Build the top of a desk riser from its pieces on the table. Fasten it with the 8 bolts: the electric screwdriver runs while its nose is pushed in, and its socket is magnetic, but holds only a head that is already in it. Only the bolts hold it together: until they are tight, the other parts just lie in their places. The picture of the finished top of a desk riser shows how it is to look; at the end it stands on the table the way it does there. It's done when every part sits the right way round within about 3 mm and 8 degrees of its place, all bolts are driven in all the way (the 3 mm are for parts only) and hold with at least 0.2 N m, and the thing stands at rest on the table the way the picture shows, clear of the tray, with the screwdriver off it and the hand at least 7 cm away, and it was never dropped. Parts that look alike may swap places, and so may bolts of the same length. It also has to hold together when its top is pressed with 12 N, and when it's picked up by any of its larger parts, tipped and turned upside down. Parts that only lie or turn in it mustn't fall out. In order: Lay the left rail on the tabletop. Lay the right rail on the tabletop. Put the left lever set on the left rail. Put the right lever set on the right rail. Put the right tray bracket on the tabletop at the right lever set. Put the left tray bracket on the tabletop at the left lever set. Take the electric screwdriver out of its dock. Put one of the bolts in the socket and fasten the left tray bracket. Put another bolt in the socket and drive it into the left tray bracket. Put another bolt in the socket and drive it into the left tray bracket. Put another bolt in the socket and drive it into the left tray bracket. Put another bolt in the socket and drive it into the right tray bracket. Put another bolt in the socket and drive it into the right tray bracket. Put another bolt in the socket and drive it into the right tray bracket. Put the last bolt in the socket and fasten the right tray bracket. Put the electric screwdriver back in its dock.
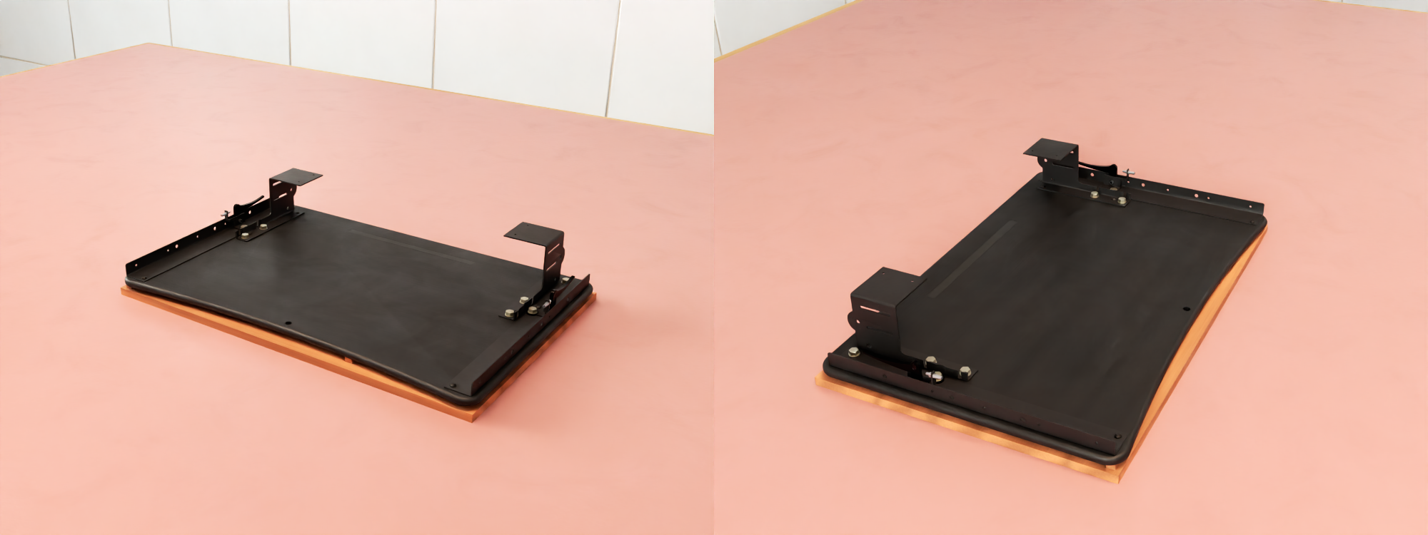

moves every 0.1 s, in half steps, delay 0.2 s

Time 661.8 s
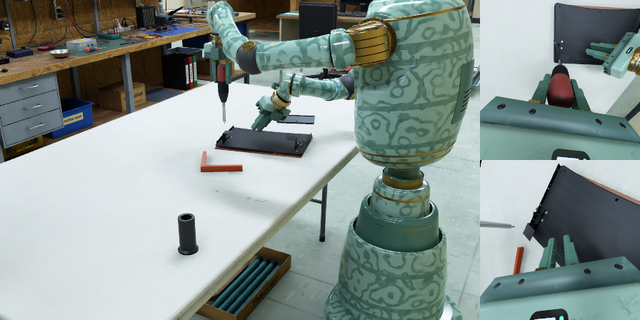C522 R516644675444579523578542547016e604613707 L489600673500600499586499449037e515566609

R501528498498500501500 L497536497500504500500
R501522498 L502536499
R502512499 L504532501
R502506499 L504524501
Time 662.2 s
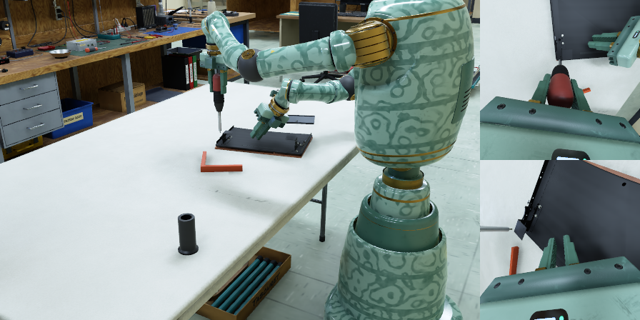C522 R515650673445581521579542545016e604614706 L487608671500600498581499442037e515571607

R502504499 L502516501
L500508500
L500502500
hold
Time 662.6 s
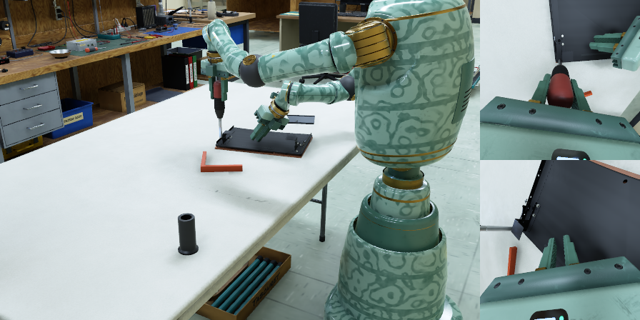C522 R515652673444580521578543545016e604614706 L487613671500600499582499442037e516575607

hold
hold
hold
hold
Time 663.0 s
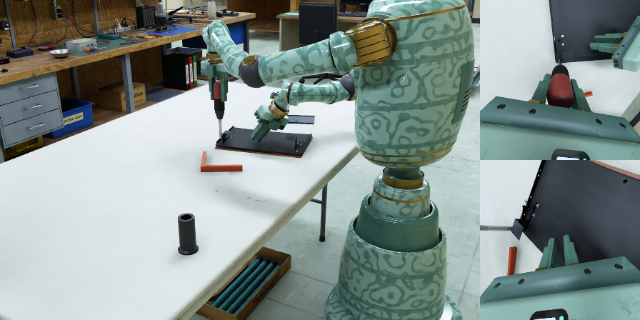C522 R515652673444580521578543545016e604614706 L487614671500600499582499442037e517575607

hold
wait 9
L502498499
L502500499
L502502499
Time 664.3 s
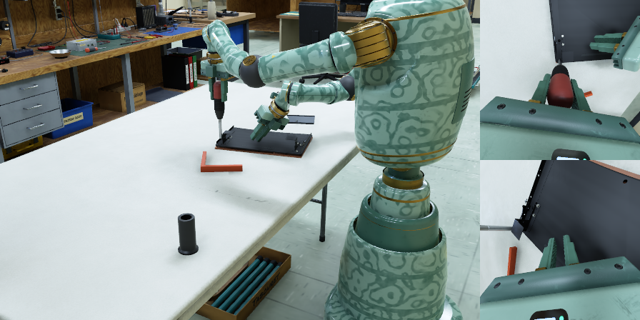C522 R515652673444580521578542545016e604614706 L487614671500600499582499442037e517575607

L502504499
L502506499
L501506498
L501504498
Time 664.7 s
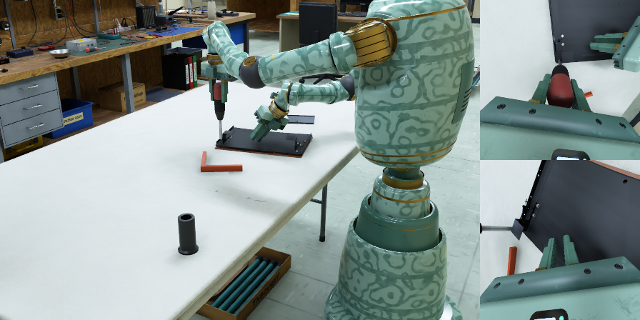C522 R515652673444580521578542545016e604614706 L487615671500600499582499442037e517576607

L502502499
L502502501
L502502501
L502502499
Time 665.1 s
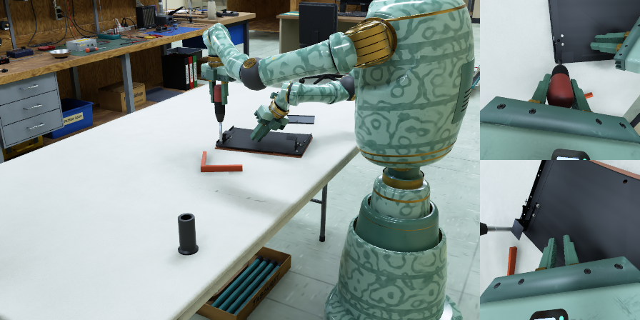C522 R515652673444580521578542545016e604614706 L487616671500600499582499442037e517577607

hold
hold
hold
hold
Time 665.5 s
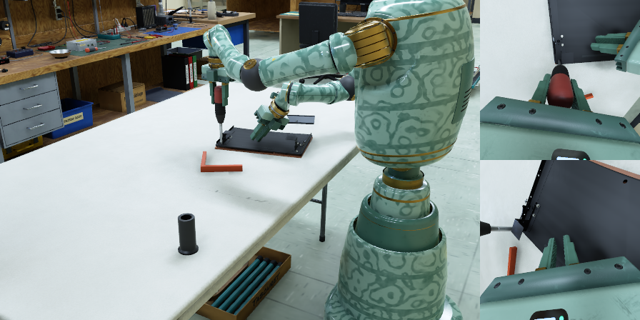C522 R515652673444580521578542545016e604614706 L487617671500600499582499442037e517577607

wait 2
L500500500
L500504500
L502506499
L502506499
L501508498
L499510498
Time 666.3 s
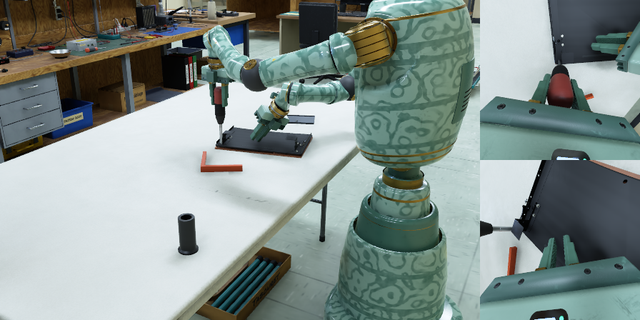C522 R515652673444580521578542545016e604614706 L487618671500600498582499442037e517578607

L499510498
L500510500500500500500
L502510499
L502512499
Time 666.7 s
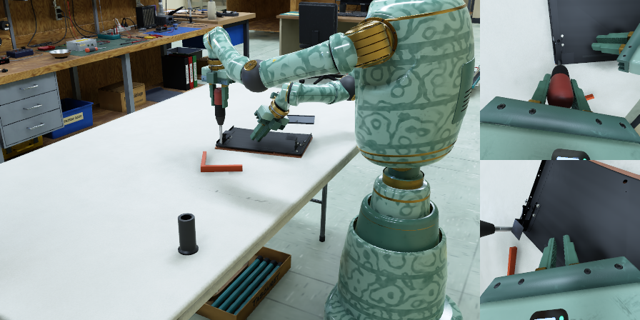C522 R515652673444580521578543545016e604614706 L487619671500600499581499442037e517578607

hold
hold
hold
hold
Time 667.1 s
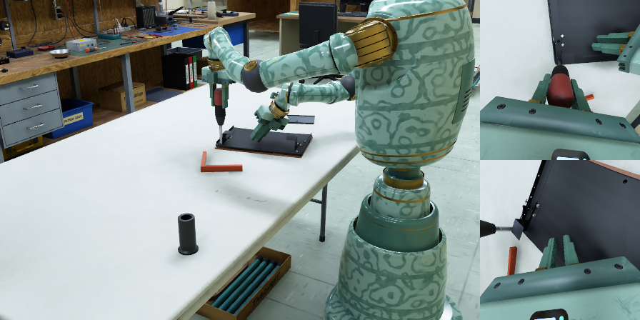C522 R515652673444580521578543545016e604614706 L487619671500600499581499442037e518578607

hold
hold
hold
hold
